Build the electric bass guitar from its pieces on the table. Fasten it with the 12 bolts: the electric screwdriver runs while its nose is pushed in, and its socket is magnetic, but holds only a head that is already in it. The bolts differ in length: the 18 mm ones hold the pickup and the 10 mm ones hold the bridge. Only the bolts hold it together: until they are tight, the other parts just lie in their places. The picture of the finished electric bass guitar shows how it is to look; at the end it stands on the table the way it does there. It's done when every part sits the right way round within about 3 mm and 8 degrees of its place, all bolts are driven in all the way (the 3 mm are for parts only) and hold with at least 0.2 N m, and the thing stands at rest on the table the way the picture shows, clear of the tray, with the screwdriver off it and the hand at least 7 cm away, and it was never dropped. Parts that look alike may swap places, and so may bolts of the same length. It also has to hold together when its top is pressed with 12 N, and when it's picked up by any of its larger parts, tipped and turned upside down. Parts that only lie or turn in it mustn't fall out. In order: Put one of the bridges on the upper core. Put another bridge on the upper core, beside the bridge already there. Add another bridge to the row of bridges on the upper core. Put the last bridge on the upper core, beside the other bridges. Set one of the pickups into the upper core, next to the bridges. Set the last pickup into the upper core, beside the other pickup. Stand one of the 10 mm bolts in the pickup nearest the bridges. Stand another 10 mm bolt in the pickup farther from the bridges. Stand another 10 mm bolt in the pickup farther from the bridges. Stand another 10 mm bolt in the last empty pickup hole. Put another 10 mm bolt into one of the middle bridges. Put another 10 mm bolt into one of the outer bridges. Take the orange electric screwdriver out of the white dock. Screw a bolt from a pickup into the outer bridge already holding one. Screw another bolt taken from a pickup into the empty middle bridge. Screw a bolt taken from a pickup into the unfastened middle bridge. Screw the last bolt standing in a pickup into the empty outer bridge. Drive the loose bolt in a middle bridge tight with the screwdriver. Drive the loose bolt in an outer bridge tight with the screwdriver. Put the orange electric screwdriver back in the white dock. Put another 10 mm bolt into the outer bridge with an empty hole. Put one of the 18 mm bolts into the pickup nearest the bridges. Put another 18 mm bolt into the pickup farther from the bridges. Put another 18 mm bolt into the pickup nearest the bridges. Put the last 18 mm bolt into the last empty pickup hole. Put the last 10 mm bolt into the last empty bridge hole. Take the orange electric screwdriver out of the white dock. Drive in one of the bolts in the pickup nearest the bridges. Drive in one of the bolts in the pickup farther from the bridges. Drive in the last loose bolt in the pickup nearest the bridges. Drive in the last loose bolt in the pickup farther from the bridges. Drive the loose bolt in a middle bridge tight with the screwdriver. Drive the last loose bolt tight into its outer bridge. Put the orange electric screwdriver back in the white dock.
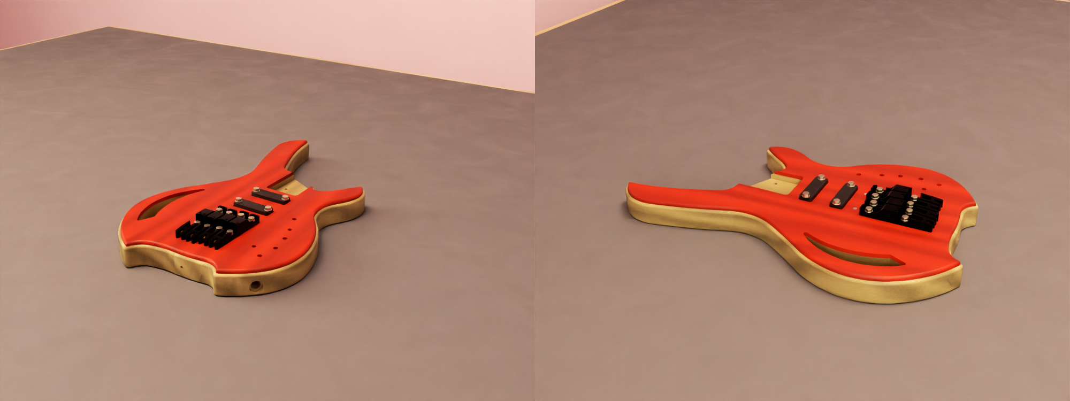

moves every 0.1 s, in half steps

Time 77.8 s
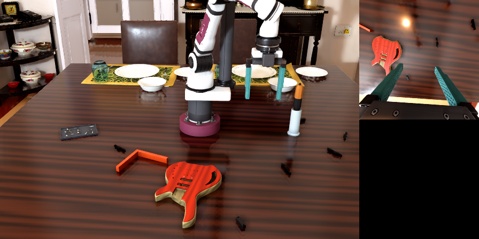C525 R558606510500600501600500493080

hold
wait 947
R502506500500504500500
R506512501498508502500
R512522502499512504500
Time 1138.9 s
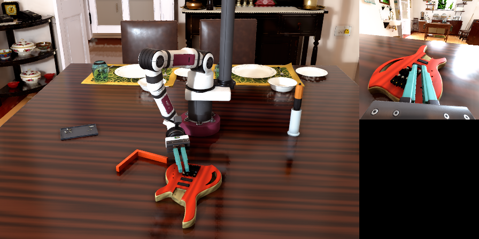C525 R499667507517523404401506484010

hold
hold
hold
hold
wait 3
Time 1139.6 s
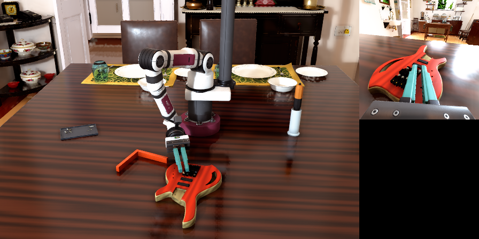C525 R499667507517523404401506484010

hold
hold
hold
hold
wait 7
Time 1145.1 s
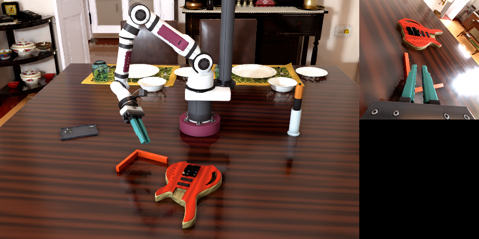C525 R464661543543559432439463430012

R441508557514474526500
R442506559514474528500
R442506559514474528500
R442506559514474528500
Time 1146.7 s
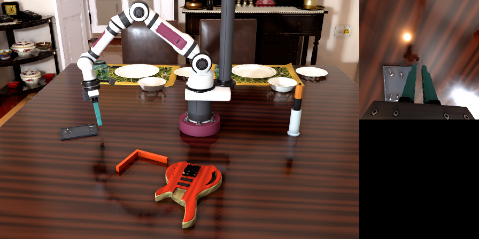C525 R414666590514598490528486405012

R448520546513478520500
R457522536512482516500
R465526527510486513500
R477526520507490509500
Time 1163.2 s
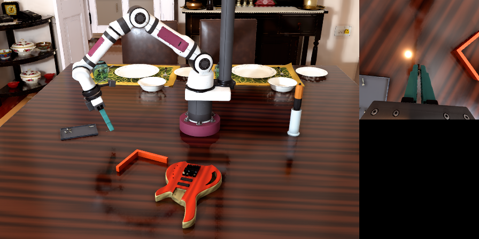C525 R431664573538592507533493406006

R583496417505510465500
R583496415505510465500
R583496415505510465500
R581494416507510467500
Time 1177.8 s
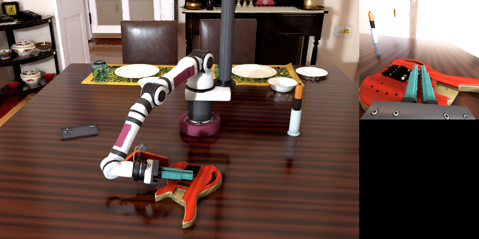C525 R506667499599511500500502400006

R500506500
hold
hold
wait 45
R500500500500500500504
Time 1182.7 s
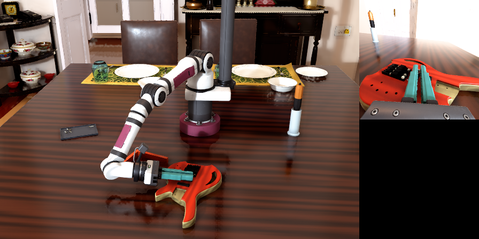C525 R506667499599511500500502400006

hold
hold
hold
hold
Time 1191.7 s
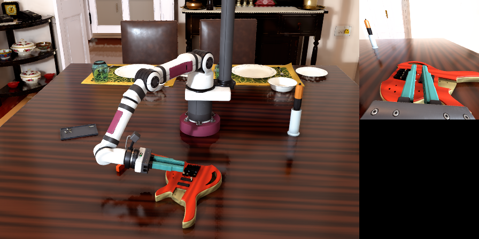C525 R498660503598515491489514402015

R441488543529520508500
R442492547529522508497
R442494549529522508500
R443498551527522508500
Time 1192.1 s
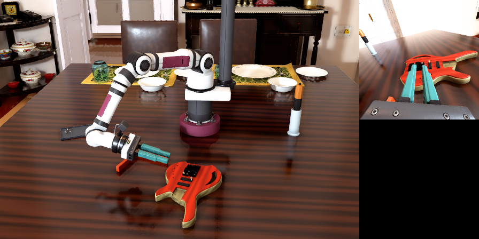C525 R486659513595523479472533410012

R443500551527524508500
R444502548528524510500
R444502548528524510500
R444504548528524510500
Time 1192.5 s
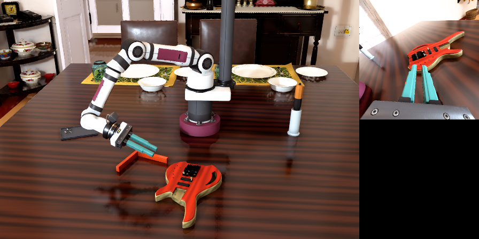C525 R475659522589533468456545423012

R444504548528524510500
R443504551528524510500
R443504551526524510500
R443506551526524510500
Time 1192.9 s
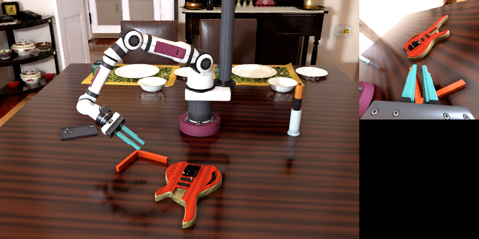C525 R462660534578547459438555445012

R445506550528524510500
R445506550528524510500
R445506550526526510500
R445506552526526512500
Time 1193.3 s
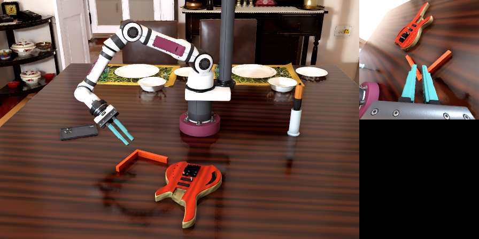C525 R450661545567560456426559468012

R447506554526526512500
R449504556526526510500
R449504554526526510500
R447504554526526512500
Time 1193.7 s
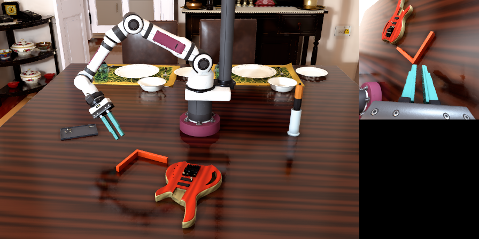C525 R440662556553572456418557494012

R447506554526526512500
R449506556526526512500
R449504554526526512500
R447504554524528515500
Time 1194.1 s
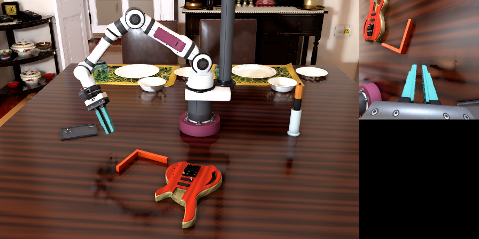C525 R429663568539584461415549520012

R447504556524528515500
R447504556526528512500
R447504556526526512500
R450506558524526513500
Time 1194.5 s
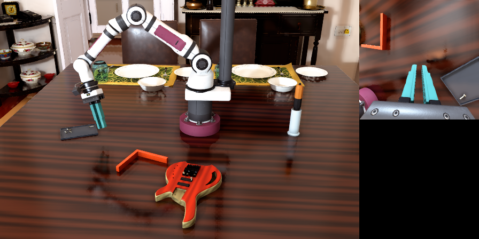C525 R419664580524592470417536544012

R450508560524528513500
R450510560526528512500
R450510560526528512500
R452510559524528513500
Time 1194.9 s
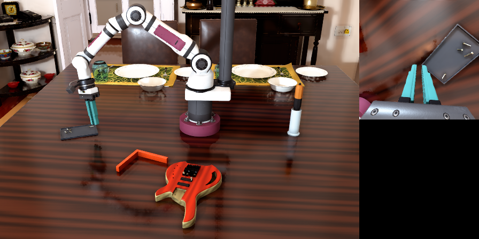C525 R409666592512598483426520565012

R455512555522526513500
R460516548520522511500
R464518544518520512500
R469520539514518510500
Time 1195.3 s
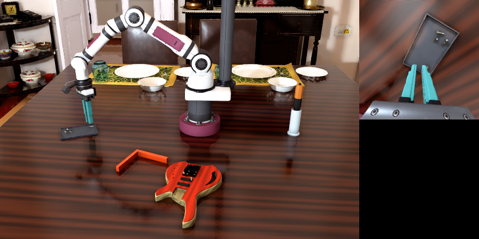C525 R402668601504600493436508576012

R476524530511514508500
R483524521509508505500
R490520512505504503500
R497516505502502502500
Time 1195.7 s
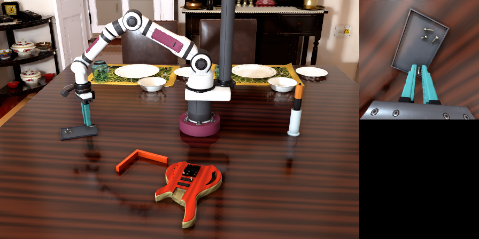C525 R398673606500600499441501581012

hold
hold
hold
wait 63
R500504500500498500500
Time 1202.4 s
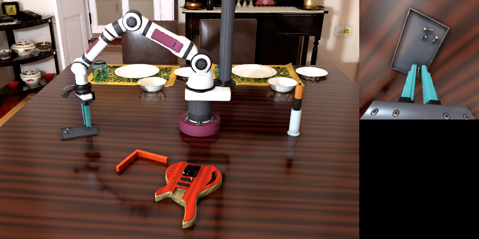C525 R398674606500600499441500581012

R500508500500496500500
R500512500
R500514500
R500512500
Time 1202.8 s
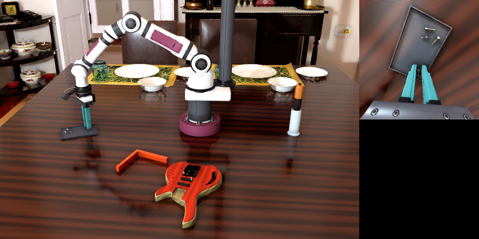C525 R398677606500600499440501580012

R500508500500500502496
R500504500
R502504500500500500497
hold
hold
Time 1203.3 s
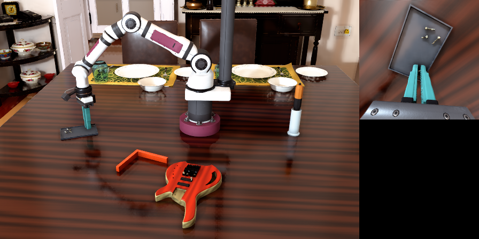C525 R398677606499600499440500580006

R500504500500500500497
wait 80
R500500500
R500492500
R501480496500498500500
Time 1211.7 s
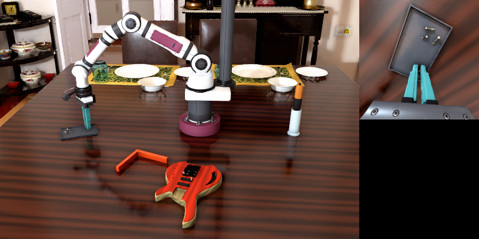C525 R398677606499600499440500580006

R508466487496496499500
R518458473490490497500
R530460455482484499500
R540466442477480497500
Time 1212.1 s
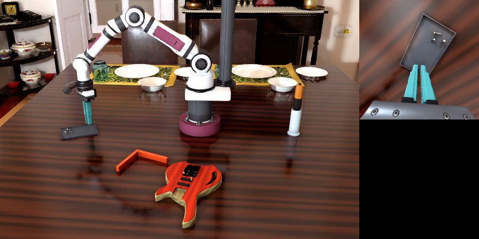C525 R402669601500600493435505576006

R547474433473478496500
R550480428471476496500
R554486426469474496500
R556490427471474496500
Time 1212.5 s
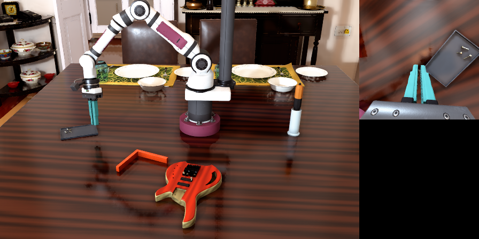C525 R412664586504596474423520561006

R557494429471476496500
R556496427469476496500
R558496427469476496500
R558496427469476496500
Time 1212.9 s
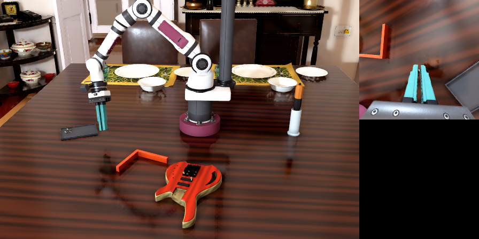C525 R424663571512589457415531542006

R558496427469476498500
R558494427467476499500
R560494427467476499500
R560494427467476499500
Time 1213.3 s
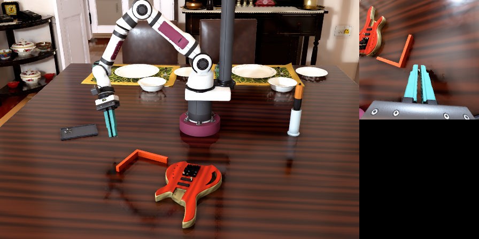C525 R436662555521578442409538519006

R560494427468476501500
R561494429468476501500
R565496430468478501500
R565496430468478501500
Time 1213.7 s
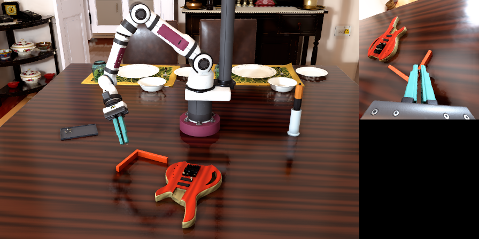C525 R448661540531565430408539495006

R565496430468478503500
R565494430468478503500
R567494432468480501500
R569496434466480501500
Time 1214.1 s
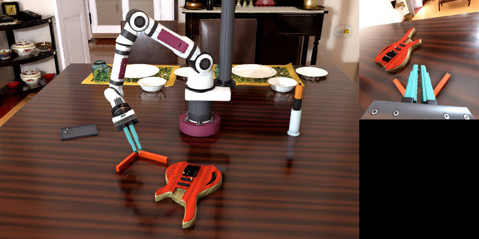C525 R462660525542549424410533473006

R569496434466480503500
R567496434466480505500
R567496432466480505500
R565498434468480505500
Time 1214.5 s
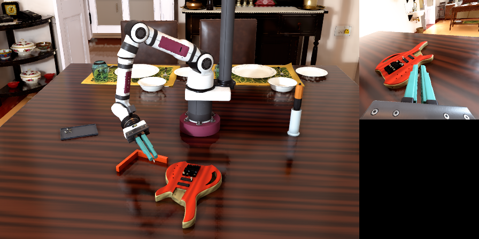C525 R476659511552533421414522453006

R562500439470482504500
R557502445472486502500
R554504452474488504500
R547506461478490503500
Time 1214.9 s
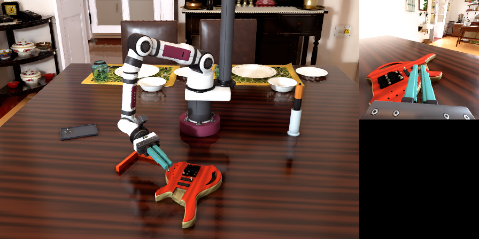C525 R488660499560519423420509440006

R538506468482492503500
R529508478486494502500
R518510487492496501500
R509510493496498501500
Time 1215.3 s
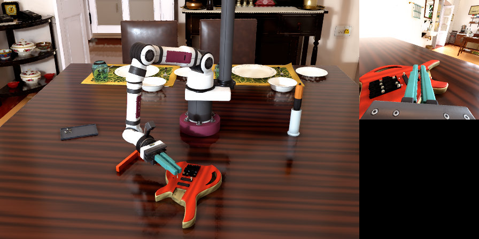C525 R495661494564512424423502436006

hold
R502502498
hold
R500500500
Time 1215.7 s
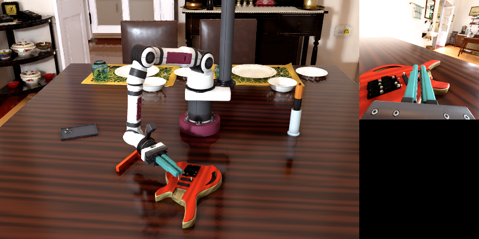C525 R495662493564512424424501436006

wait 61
R500502500
R498508498500500498500
R498510498501500496500
R498510500
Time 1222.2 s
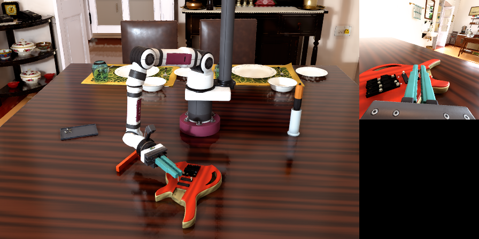C525 R495663493564511424424502435006

R500508500
R500506500
R500506500
R500506500
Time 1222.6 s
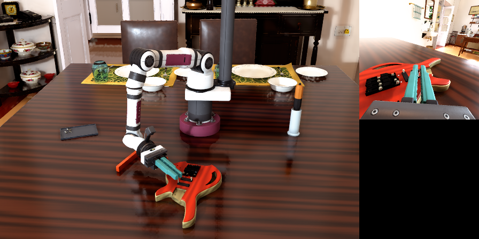C525 R495665493564511424424503436006

hold
hold
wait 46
R500502500
hold
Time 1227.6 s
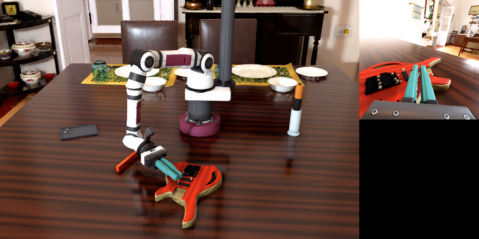C525 R495665493564511424424503436006

R500504500
R500508500
R500508500
R500506500
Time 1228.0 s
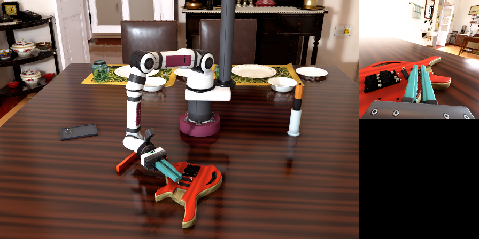C525 R495666493564511424424503436006

R500506500
hold
hold
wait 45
R500500500500500500504
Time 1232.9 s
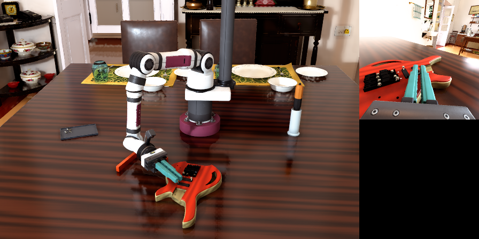C525 R495667493564511424424503436006

hold
hold
hold
hold
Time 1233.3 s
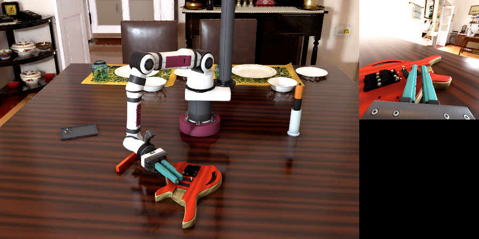C525 R495667493564511424424503436010

hold
hold
hold
hold
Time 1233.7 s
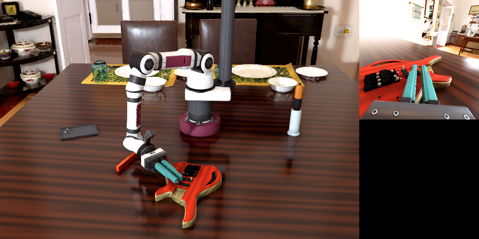C525 R495667493564511424424503436010

hold
hold
hold
hold
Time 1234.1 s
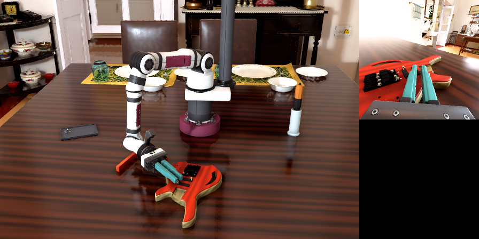C525 R495667493564511424424503436010

hold
hold
hold
hold
hold
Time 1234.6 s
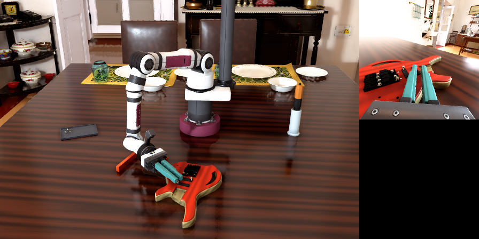C525 R495667493564511424424503436010

hold
hold
hold
hold
hold
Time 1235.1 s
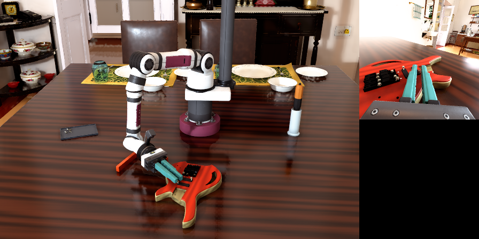C525 R495667493564511424424503436010

hold
hold
hold
hold
hold
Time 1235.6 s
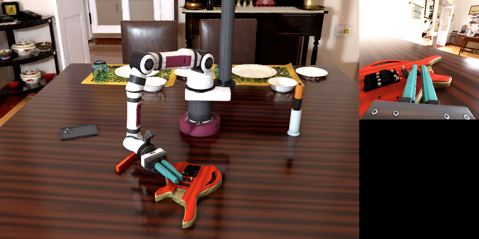C525 R495667493564511424424503436010

hold
hold
hold
hold
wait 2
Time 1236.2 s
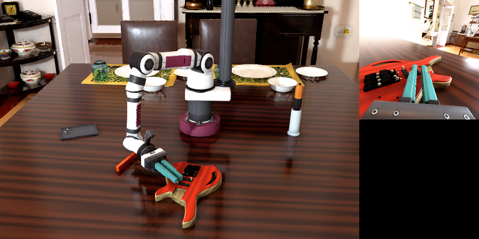C525 R495667493564511424424503436010

hold
hold
hold
hold
hold
